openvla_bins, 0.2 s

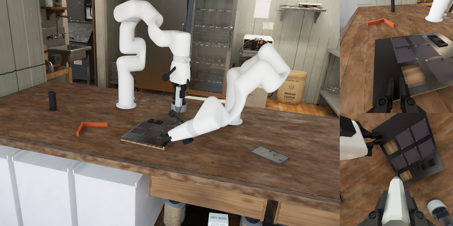R 46 -103 1396, -4 94 34, -66 -28 70, 34. L -12 112 1314, -73 31 61, 55 -26 79, 12. Camera 604, 5 -94 -35

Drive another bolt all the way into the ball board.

128 130 129 128 128 128 0 128 128 128 128 128 128 34
